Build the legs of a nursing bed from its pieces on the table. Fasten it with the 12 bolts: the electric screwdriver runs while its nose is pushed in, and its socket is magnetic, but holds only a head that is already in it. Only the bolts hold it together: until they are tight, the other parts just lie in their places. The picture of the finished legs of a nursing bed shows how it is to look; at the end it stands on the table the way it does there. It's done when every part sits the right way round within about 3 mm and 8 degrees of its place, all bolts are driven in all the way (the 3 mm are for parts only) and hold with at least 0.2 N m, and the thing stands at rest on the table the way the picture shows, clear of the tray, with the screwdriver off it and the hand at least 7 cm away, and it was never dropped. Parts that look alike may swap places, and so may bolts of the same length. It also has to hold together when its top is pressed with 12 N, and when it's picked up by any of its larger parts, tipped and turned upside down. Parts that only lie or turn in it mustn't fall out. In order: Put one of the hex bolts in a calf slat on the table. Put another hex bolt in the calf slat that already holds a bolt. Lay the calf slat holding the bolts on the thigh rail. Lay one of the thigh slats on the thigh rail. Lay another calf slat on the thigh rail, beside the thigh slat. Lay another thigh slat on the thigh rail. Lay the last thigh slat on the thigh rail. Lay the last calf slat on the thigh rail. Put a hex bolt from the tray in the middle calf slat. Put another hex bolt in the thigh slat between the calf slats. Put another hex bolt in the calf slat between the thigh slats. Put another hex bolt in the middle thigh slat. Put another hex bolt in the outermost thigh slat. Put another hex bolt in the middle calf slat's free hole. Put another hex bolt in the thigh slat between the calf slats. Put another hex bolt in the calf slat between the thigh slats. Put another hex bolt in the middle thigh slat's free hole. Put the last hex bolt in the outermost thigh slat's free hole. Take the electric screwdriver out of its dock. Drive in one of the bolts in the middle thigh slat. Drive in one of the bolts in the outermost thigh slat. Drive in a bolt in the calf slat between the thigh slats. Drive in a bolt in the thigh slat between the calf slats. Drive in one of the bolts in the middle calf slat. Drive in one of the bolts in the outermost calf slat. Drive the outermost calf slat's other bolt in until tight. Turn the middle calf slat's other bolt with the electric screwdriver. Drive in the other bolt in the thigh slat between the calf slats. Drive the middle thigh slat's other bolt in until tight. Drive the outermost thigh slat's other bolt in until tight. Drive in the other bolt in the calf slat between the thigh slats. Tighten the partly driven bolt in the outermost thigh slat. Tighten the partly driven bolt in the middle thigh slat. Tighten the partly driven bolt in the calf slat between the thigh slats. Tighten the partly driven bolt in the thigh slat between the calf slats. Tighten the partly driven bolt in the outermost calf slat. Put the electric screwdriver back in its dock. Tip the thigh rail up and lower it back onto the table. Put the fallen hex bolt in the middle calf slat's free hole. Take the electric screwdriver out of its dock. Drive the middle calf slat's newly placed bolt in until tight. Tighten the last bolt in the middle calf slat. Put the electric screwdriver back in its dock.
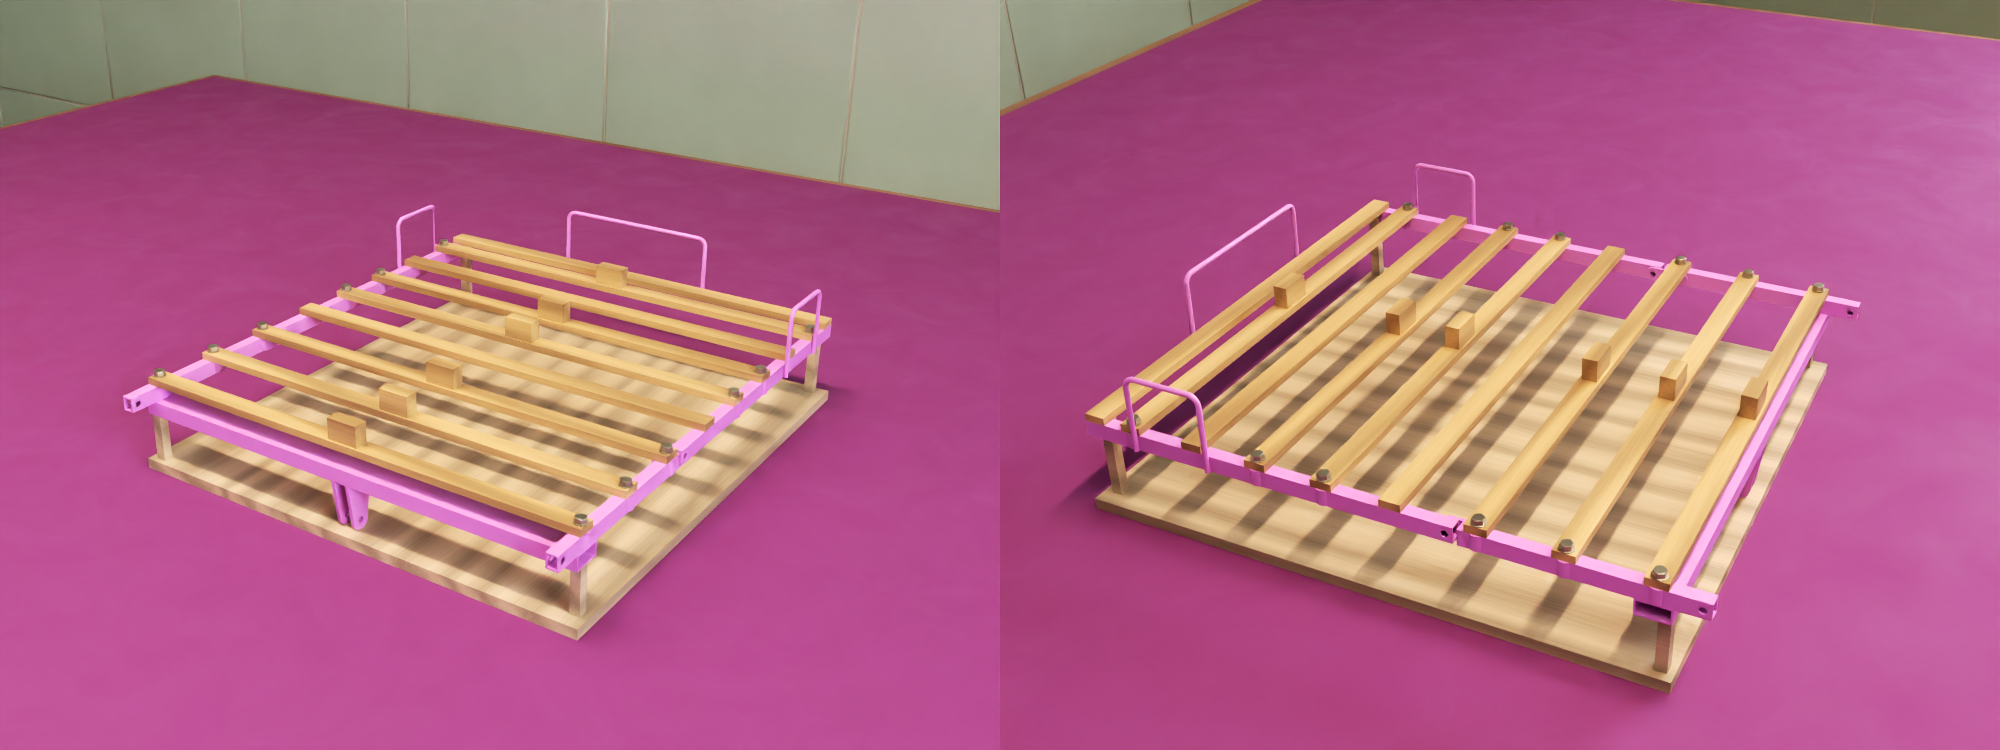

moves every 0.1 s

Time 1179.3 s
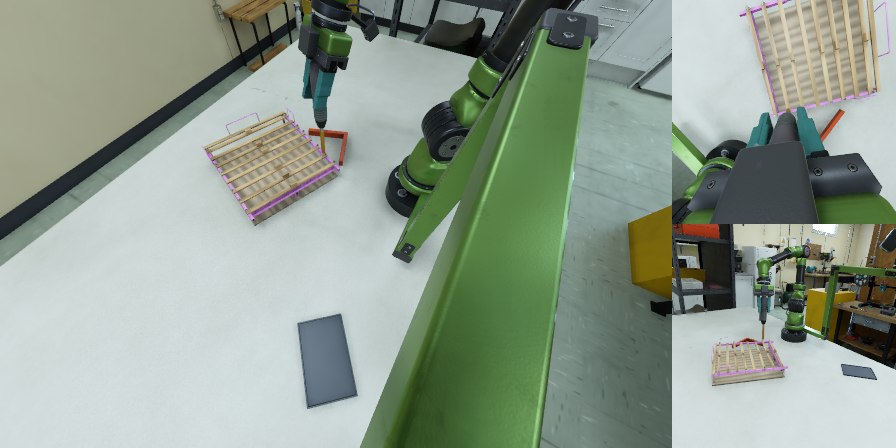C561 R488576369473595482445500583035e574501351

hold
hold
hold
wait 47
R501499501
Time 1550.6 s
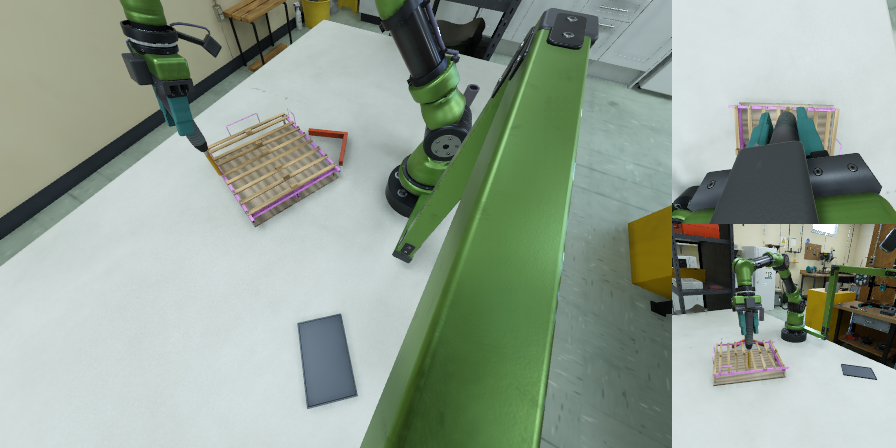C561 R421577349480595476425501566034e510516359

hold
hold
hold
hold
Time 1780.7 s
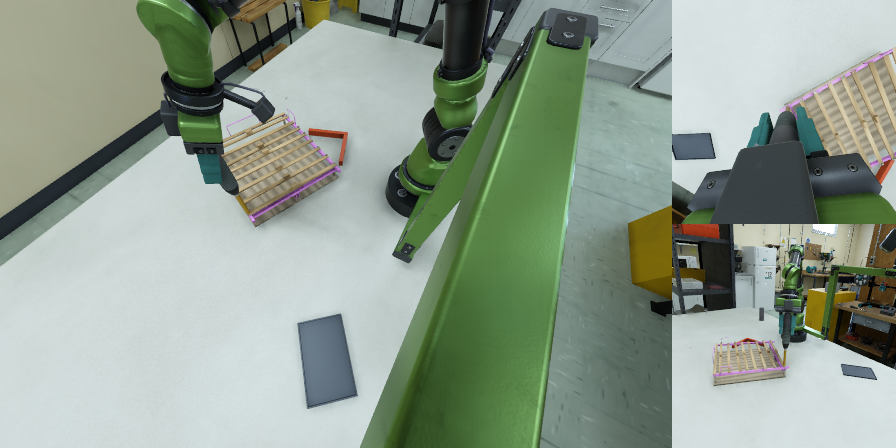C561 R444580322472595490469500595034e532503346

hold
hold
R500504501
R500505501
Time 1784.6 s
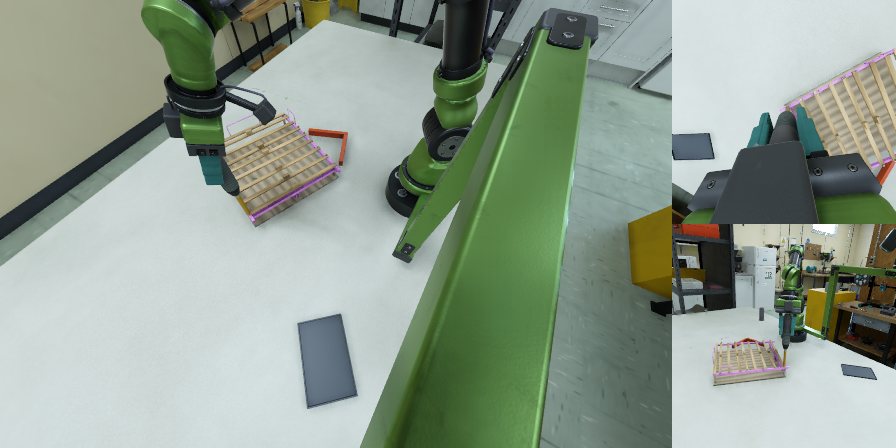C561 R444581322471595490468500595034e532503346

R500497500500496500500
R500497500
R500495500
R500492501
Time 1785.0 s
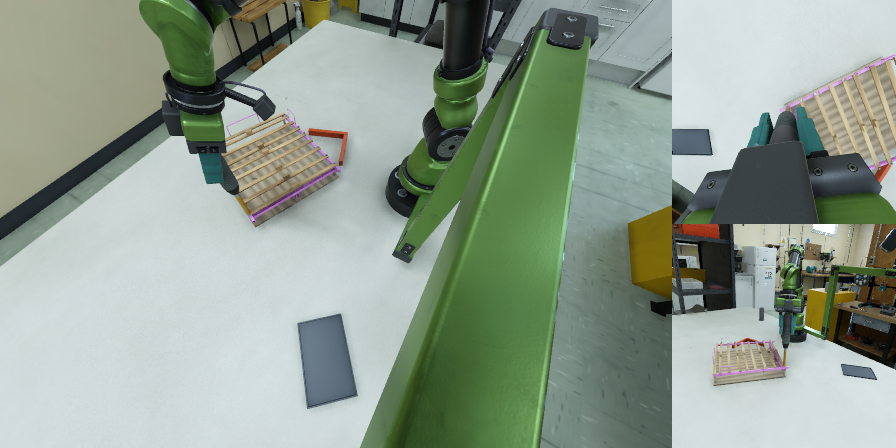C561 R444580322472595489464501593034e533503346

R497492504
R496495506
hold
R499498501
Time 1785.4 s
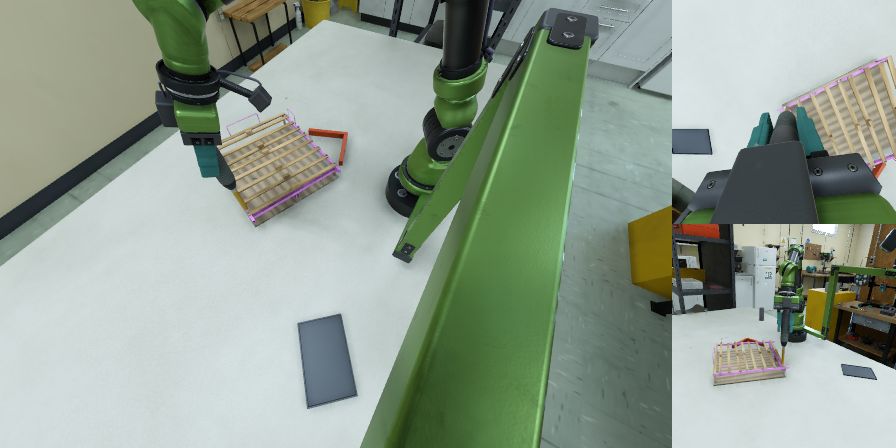C561 R443577324472595489464500593034e532503347

R500499500
hold
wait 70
R499498502500501500500
R497496505500504500500
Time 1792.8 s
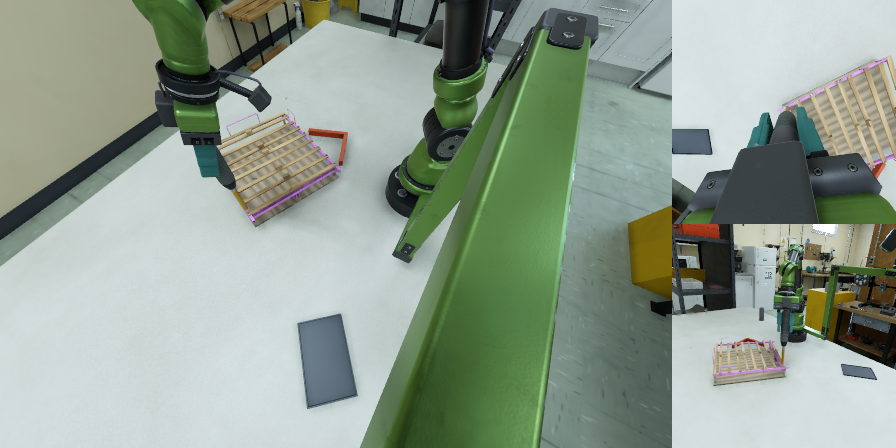C561 R443577324472595489464500593034e532503347

R492495511500510500500
R486494519500517500500
R482495525500521500500
R481498527500523500500
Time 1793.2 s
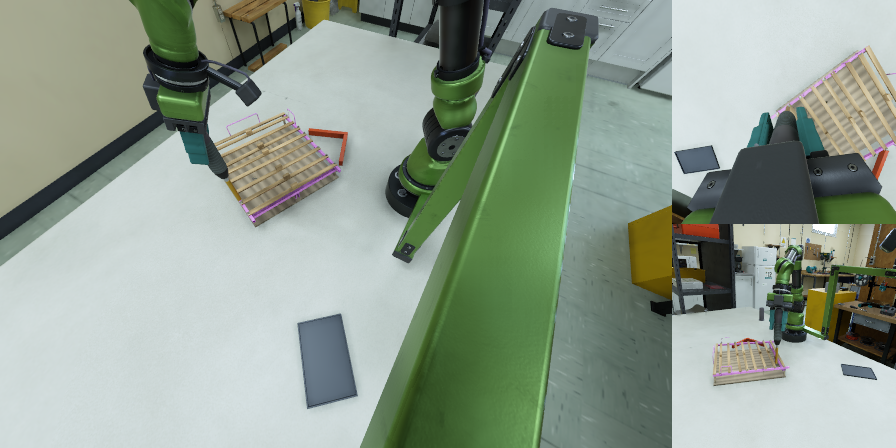C561 R438575330470595494482500598034e529504347

R484502523500520500500
R489504517500515500500
R494503510500509500500
R497502504
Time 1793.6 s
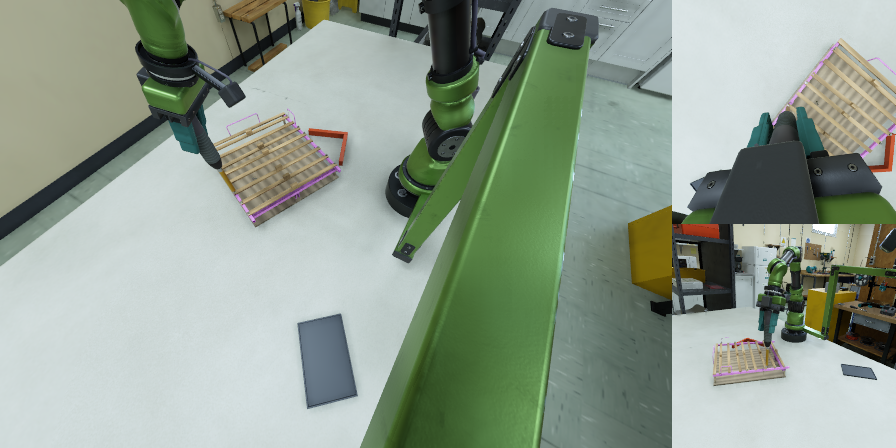C561 R432577339470595502509501600034e525506347

R499501501
R500501500
R501501500
R501501500
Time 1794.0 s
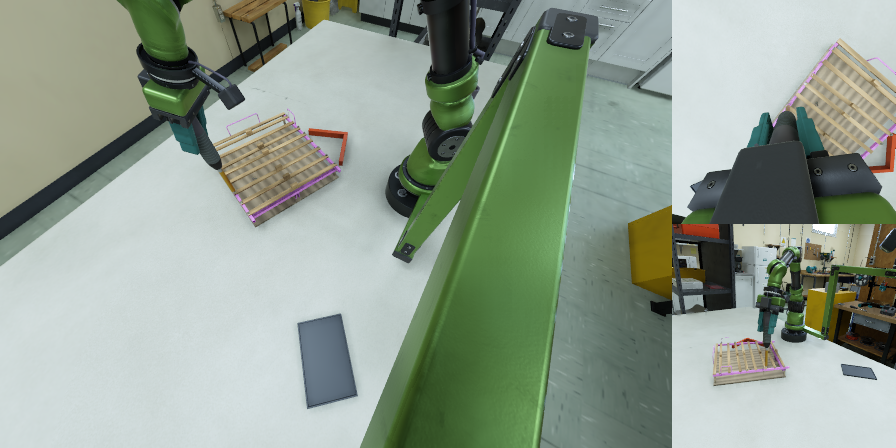C561 R432578339470595502509500600034e525506347

R500501500
R500501500
R500501500
hold
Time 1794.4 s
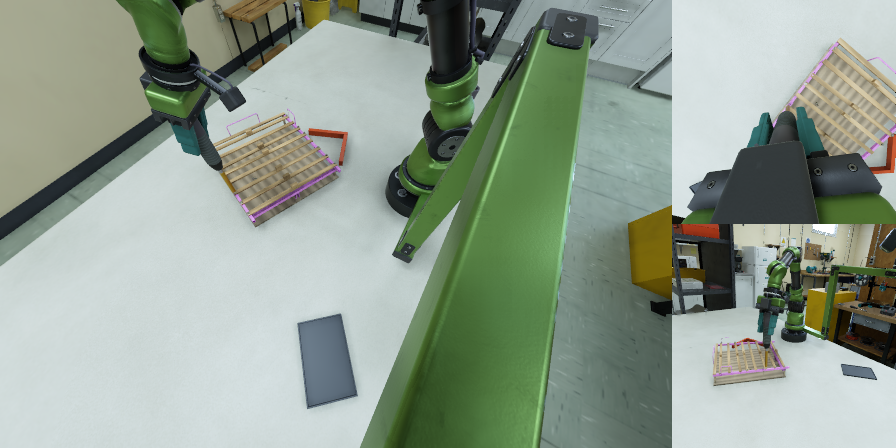C561 R432578339470595502509500600034e525507347

hold
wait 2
R500500500
hold
hold
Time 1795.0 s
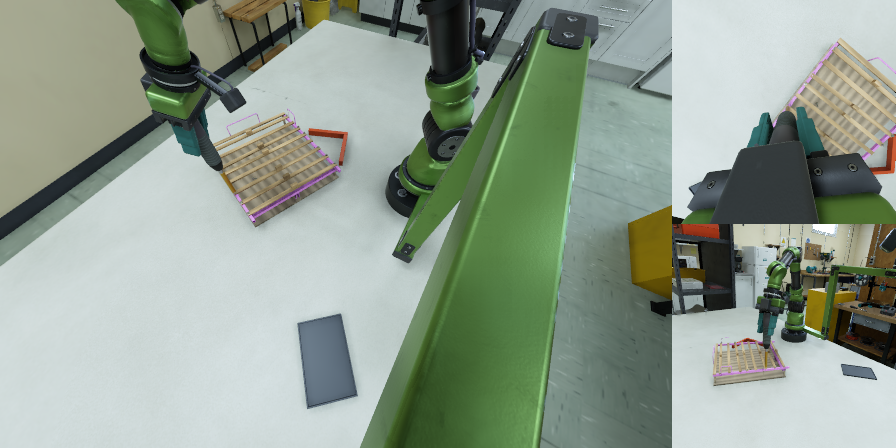C561 R432579339470595503509500600034e524507347

R500499500
hold
hold
hold
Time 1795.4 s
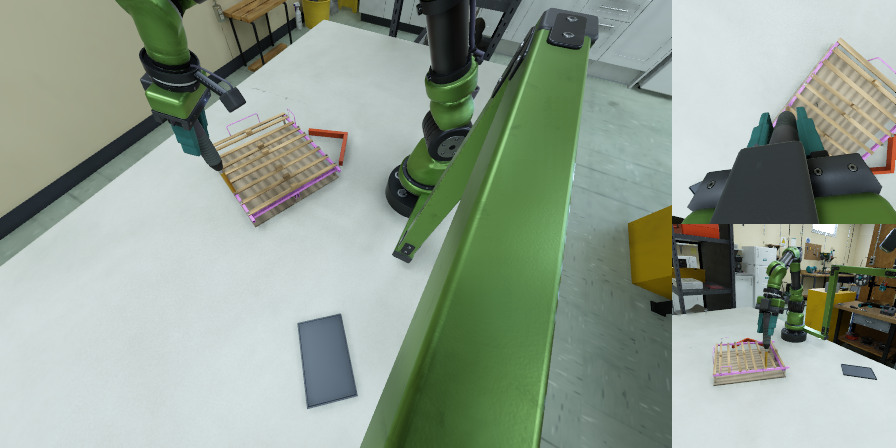C561 R432579339470595502509500600034e524507347

hold
hold
hold
hold
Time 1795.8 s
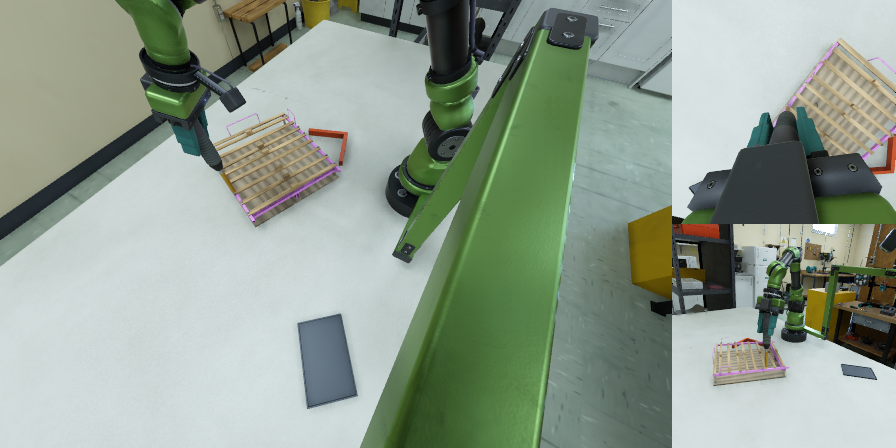C561 R432579339470595502509500600034e524507347

hold
hold
hold
hold
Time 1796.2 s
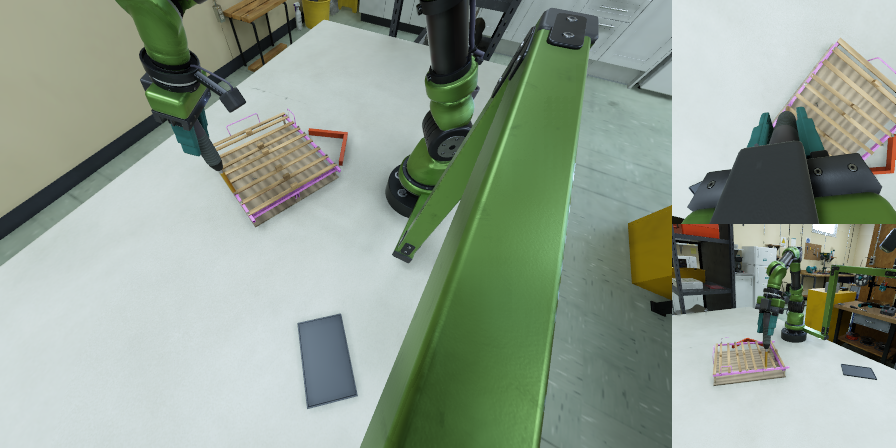C561 R432579339470595502509500600034e524507347

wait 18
R500499500
R500498500
hold
hold
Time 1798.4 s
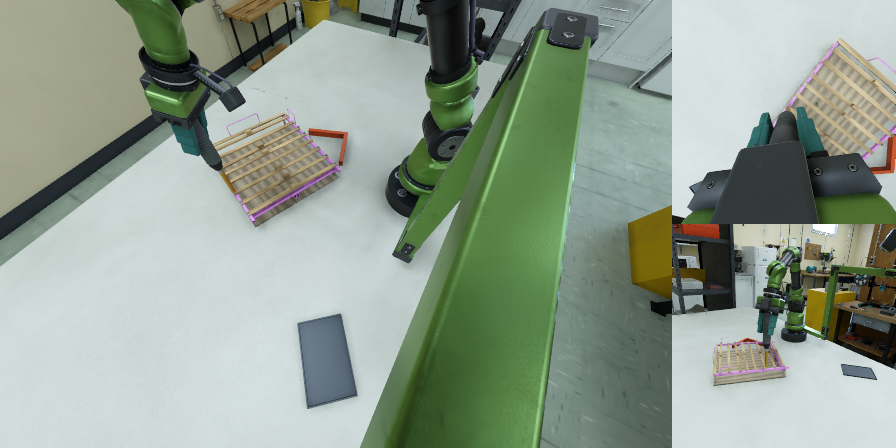C561 R432578339470595502509500600034e524507347

R500500501
hold
hold
hold
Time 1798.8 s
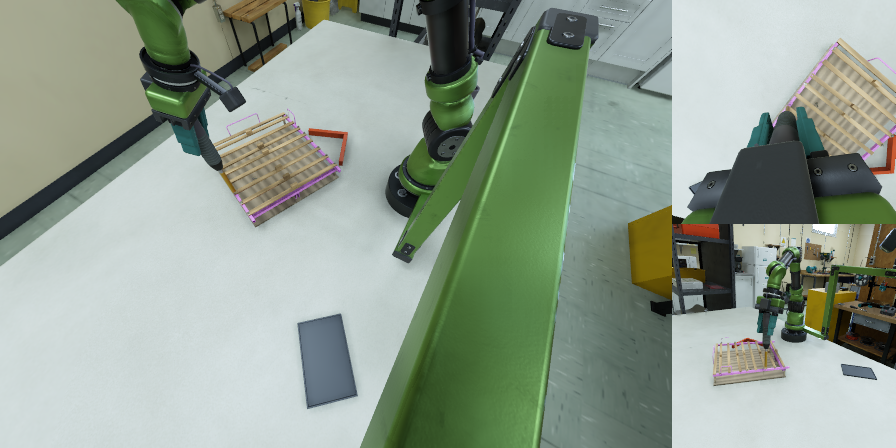C561 R432579339470595502509501600034e524507347

hold
hold
hold
hold
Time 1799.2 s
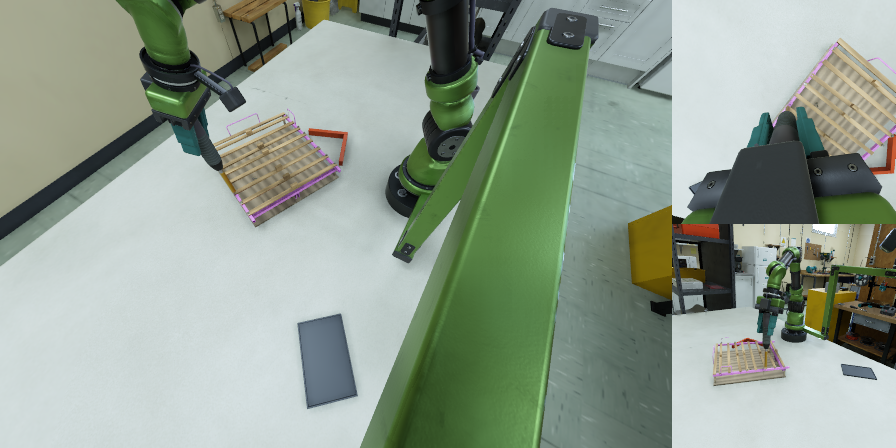C561 R432579339470595502509501600034e524507347

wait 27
R500500500
R500501500
R500502500
R500503500
R500504500
R500505500
R500505500
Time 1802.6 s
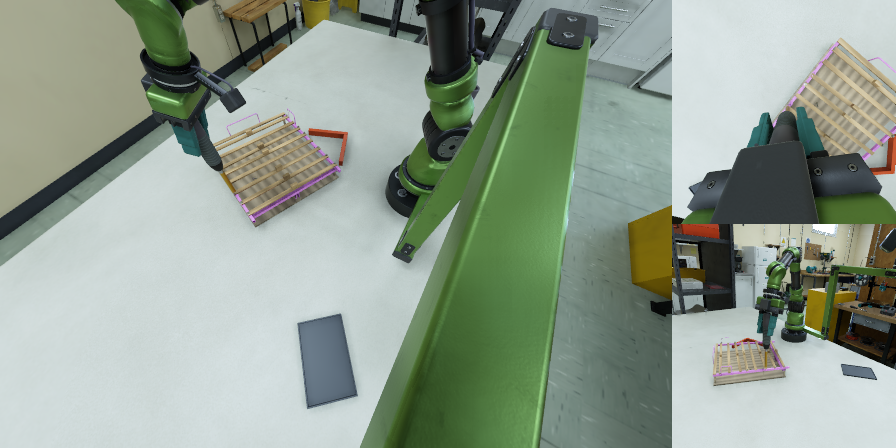C561 R432579339470595502509501600034e524507347

R500505500
hold
hold
hold
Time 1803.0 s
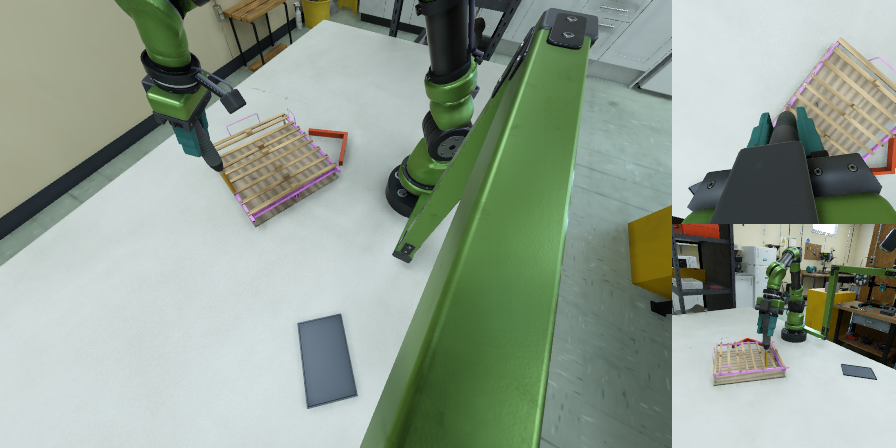C561 R432579339470595502509501600034e524507347

R500505500
hold
hold
hold
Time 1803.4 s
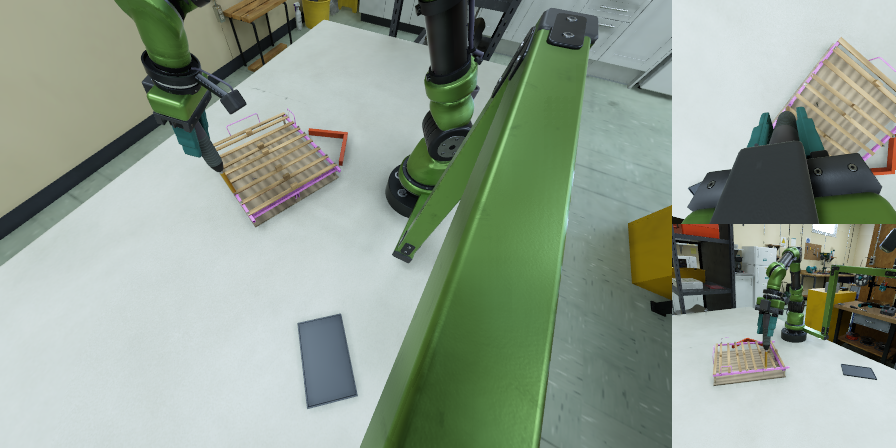C561 R432580339470595502509500600034e524507347

hold
R500505500
hold
hold
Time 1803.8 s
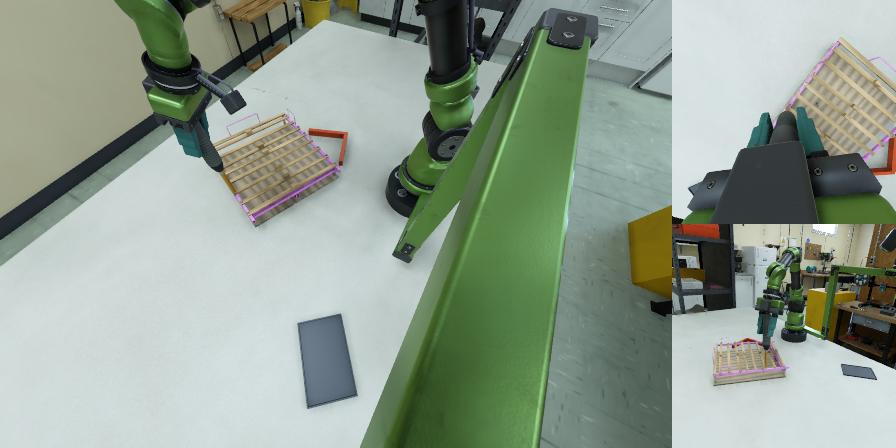C561 R432580339470595502509500600034e524507347

hold
hold
hold
R500505500
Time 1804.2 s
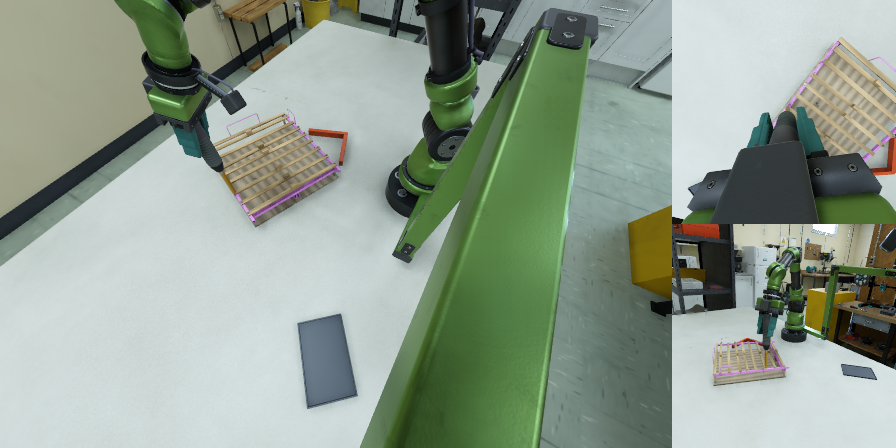C561 R432580339470595502509500600034e524507347

hold
hold
R500505500
hold
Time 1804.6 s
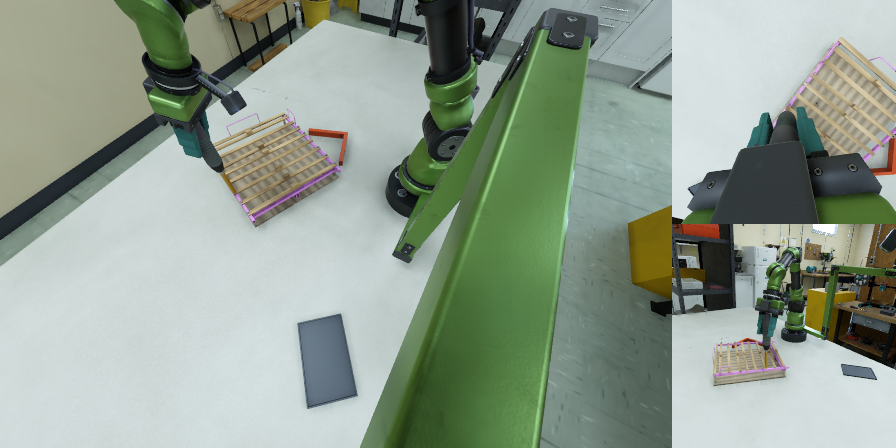C561 R431580339470595502509500600034e524507347

hold
hold
hold
hold
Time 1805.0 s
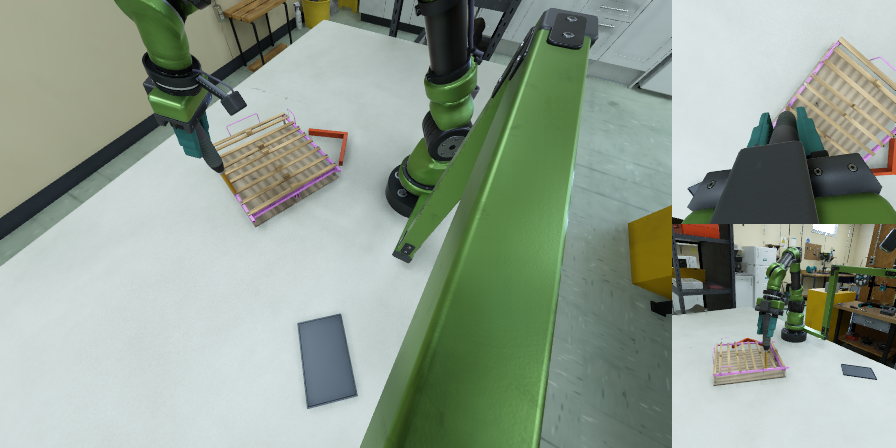C561 R431580339470595502509500600034e524507347

R500505500
hold
hold
hold
